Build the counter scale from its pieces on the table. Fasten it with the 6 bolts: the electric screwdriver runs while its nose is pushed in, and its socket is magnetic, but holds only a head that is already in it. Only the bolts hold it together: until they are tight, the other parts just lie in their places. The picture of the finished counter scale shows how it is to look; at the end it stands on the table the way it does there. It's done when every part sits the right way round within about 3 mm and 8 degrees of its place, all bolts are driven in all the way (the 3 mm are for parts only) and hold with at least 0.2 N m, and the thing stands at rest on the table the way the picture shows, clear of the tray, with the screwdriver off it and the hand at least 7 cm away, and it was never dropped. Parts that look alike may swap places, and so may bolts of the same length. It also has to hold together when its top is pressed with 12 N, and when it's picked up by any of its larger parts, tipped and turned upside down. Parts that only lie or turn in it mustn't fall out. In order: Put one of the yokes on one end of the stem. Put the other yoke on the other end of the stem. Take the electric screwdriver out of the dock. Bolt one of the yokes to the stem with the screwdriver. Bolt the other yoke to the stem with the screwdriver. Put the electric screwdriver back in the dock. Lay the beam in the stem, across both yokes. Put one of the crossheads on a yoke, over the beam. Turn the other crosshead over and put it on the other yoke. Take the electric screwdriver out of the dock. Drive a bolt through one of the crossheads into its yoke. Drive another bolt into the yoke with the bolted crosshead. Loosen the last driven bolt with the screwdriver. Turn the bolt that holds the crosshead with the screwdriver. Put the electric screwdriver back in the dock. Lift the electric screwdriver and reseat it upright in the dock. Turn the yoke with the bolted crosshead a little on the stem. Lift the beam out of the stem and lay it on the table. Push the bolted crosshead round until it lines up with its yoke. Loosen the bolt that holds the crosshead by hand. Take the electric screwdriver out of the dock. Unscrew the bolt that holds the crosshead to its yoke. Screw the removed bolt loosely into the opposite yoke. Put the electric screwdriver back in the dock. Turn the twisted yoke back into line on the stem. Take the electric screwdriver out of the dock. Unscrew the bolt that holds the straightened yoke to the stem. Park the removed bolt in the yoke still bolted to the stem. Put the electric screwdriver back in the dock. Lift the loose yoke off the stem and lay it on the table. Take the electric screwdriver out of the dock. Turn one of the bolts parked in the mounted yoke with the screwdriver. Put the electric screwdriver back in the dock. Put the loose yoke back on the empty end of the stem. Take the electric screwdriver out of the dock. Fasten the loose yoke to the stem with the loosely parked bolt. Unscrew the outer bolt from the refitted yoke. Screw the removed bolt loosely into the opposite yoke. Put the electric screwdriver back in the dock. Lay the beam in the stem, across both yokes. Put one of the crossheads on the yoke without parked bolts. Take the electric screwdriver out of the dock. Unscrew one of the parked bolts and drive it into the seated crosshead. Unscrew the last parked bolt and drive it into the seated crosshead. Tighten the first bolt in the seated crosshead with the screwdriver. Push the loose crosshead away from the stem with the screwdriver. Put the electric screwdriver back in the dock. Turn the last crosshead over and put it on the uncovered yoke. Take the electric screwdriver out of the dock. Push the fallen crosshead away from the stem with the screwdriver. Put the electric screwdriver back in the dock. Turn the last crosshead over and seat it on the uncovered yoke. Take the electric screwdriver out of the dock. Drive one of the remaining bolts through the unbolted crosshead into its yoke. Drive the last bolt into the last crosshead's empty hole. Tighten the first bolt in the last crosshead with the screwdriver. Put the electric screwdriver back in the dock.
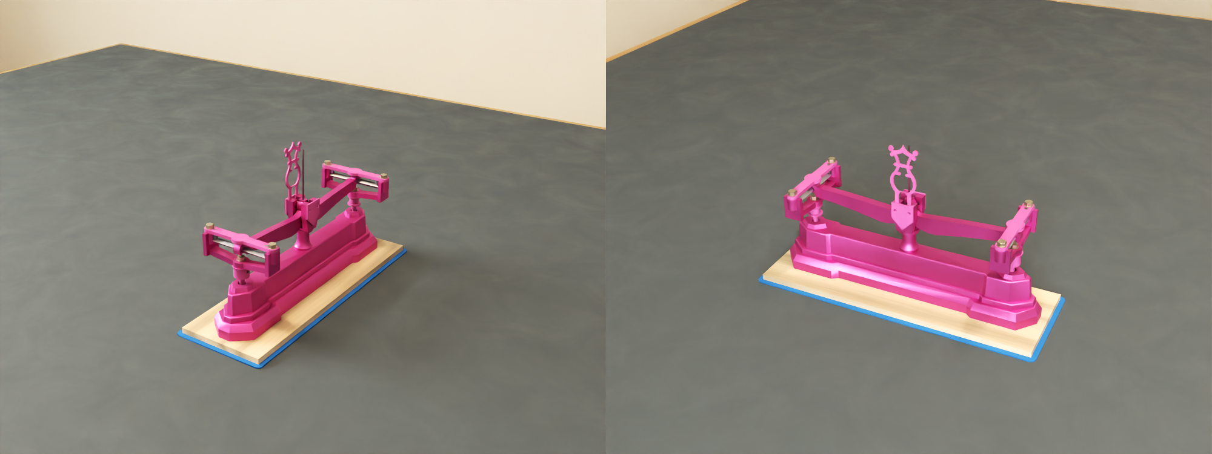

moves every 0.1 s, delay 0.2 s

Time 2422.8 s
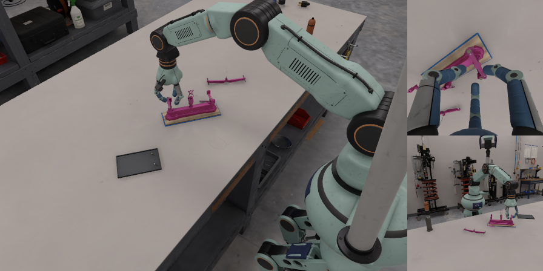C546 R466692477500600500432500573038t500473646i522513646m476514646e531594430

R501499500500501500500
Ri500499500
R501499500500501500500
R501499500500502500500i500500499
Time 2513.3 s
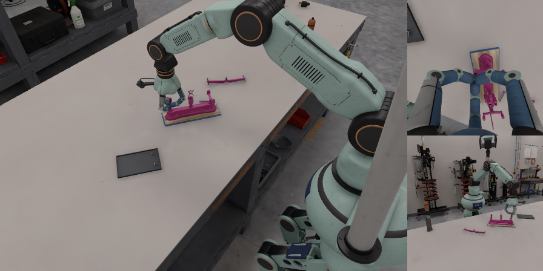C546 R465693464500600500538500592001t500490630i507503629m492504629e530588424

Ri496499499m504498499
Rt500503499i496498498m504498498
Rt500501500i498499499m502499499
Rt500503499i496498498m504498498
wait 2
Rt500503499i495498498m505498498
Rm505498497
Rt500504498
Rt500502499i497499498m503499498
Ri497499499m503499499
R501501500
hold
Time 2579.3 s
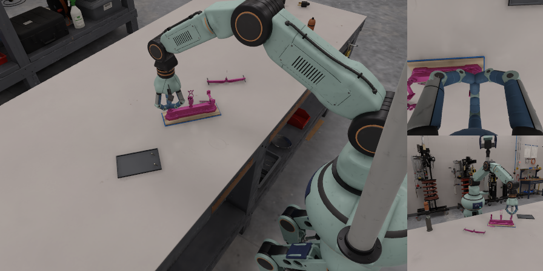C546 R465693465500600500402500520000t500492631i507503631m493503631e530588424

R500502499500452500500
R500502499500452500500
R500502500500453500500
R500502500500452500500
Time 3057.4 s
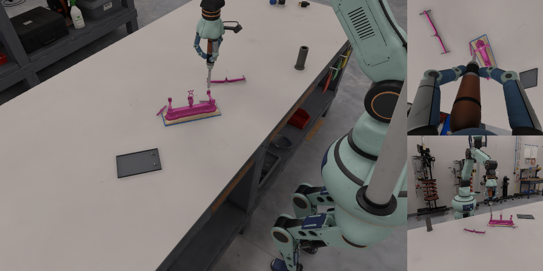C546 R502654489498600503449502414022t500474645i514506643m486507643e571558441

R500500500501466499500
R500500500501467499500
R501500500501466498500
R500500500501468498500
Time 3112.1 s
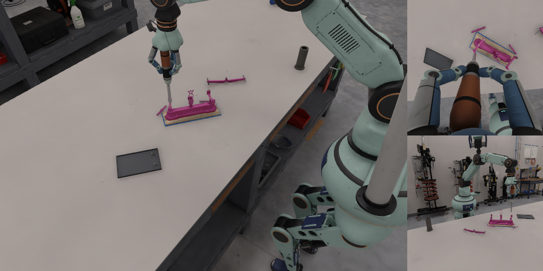C546 R467653465496600500597504524021t500474645i514506643m486507643e550575436

hold
hold
hold
hold
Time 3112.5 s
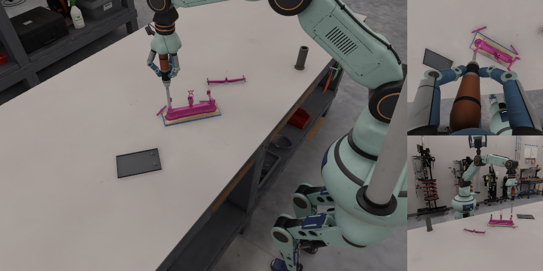C546 R467654465496600499597504524021t500474645i514506643m486507643e550575436

R500499500i478481480
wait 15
R500500500
R500501500
R500503500
R500505500
R500505501
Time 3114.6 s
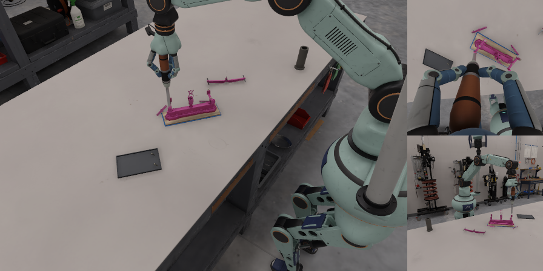C546 R467655465496600499597504524021t500474645i514506643m486507643e550575436

R500504501
R500503500
R500503500
R500502500
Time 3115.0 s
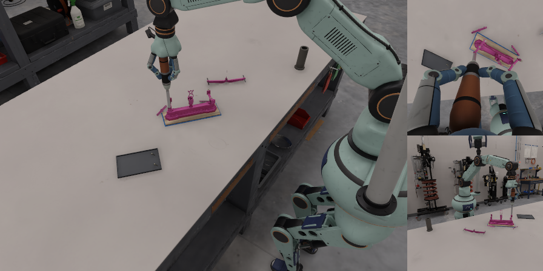C546 R467658465496600499597504524021t500474645i514506643m486507643e549576436

R500501500
R500499500
Ri478481481
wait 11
R500500500
R500501500
R500502500
R500499500
Rm521482483
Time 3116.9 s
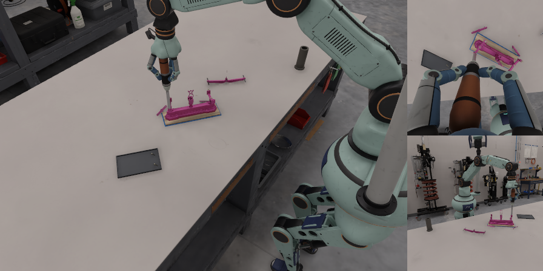C546 R467658465496600500597504524021t500474645i514506643m486507643e549576436

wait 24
R500500500
hold
R500501500
R500502500
R500499500
hold
hold
hold
hold
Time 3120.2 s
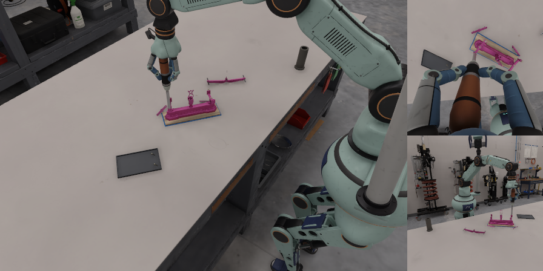C546 R467658465496600499597504524021t500474645i514506643m486507643e549576436

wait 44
R501498500
R501496499
R500494500
R500492501
R500489504i479480481
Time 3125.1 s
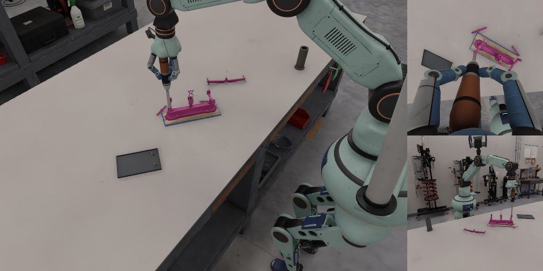C546 R467657465496600500597504524021t500474645i514506643m486507643e550576436

R500488508
R500490515
R499493521
R498499524
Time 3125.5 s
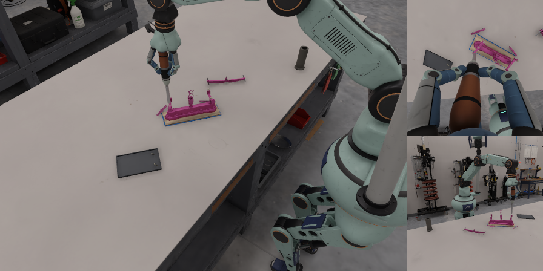C546 R467652469496600499597504524021t500474645i514506643m486507643e550577438

R497504523
R498505518
R499505511
R500502505
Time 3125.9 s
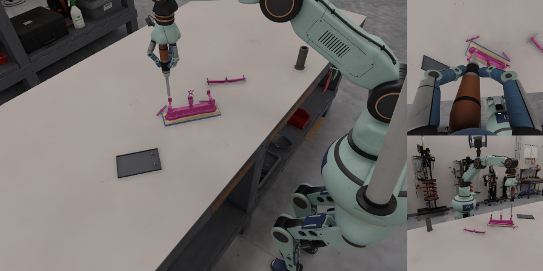C546 R465654478496600499597504524021t500474645i514506643m486507643e547584442

R500500501i478481481
hold
hold
hold
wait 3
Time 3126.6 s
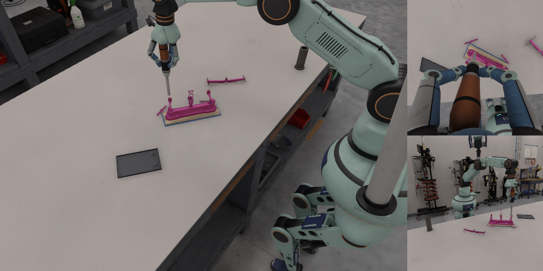C546 R465654480496600499597504524021t500474645i514506643m486507643e547585443

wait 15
R500501500
R500502500
R501504500
R501504499
R500504500
R500504500
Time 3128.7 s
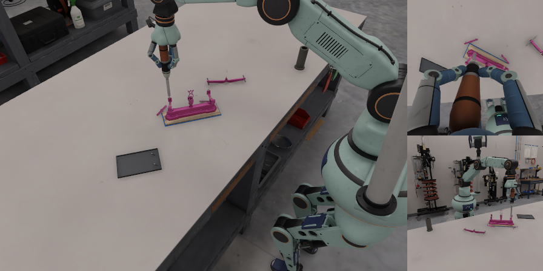C546 R466656480496600499597504524021t500474645i514506643m486507643e547585443

R500503500
R500499500
hold
hold
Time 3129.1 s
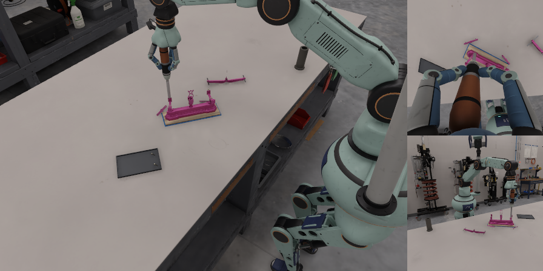C546 R466657480496600499597504524021t500474645i514506643m486507643e547585443

hold
hold
hold
hold
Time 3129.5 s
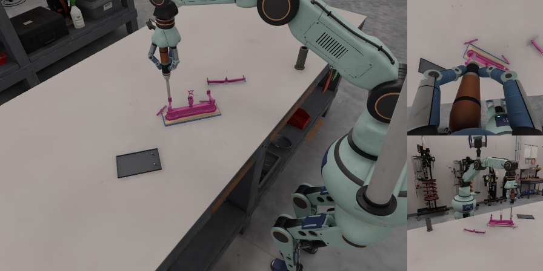C546 R465657480496600499597504524021t500474645i514506643m486507643e547585443

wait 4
R501499500
hold
hold
R500501500
R500502499
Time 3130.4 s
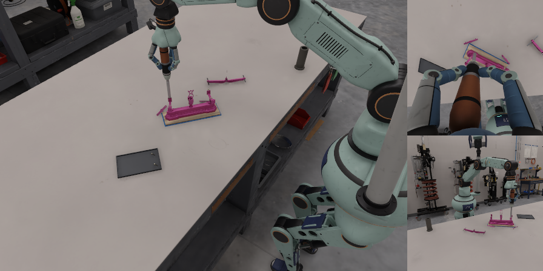C546 R466657480496600499597504524021t500474645i514506643m486507643e547585443

R500499500
R500499500
hold
hold
hold
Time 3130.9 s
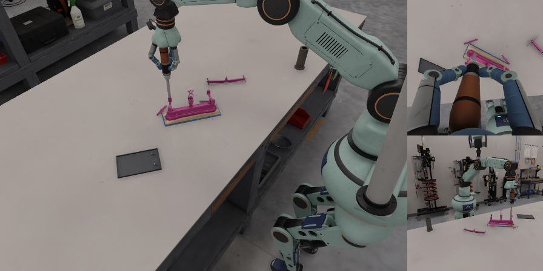C546 R466657480496600499597504524021t500474645i514506643m486507643e547585443

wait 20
R500498500
R501499500
R501500500
R500501500
R500502500
R500499500
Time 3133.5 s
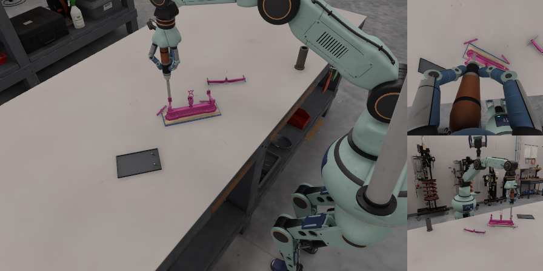C546 R466657480495600500597505524021t500474645i514506643m486507643e547584443

hold
hold
hold
hold
hold
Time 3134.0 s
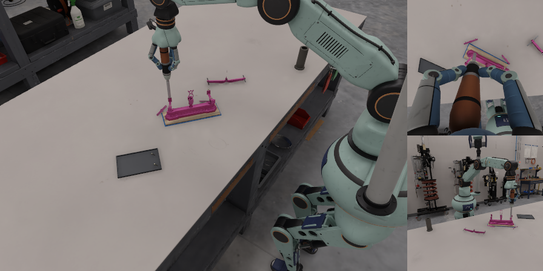C546 R466657480496600499597504524021t500474645i514506643m486507643e547584443

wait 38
Ri478481482
hold
hold
Rt500530482
hold
hold
Rt500530483i478481481
hold
hold
hold
